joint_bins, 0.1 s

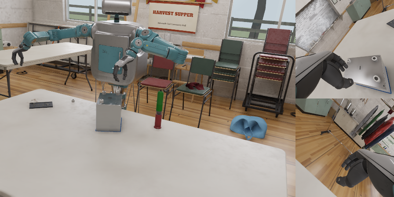R joints 14 78 -9 102 40 -97 99, 395 -607 999, 4 -2 -100, 4 -100 2, 33, tips 15 22 125, 21 71 125, 4 71 125. L joints 53 69 -43 130 62 -73 36, 433 262 1048, -1 0 -100, -94 34 1, 36, tips 15 -21 125, 21 -73 126, 4 -72 126. Torso joints 350. Base. Camera 1742 1006 1459, -87 -37 -33, -42 91 7

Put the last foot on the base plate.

127 129 129 129 128 128 129 89 128 128 128 128 128 128 128 128 128 128 128 128 128 128 128 128 97 128 128 128 128 128 128 128 128 128 128 128 118 128
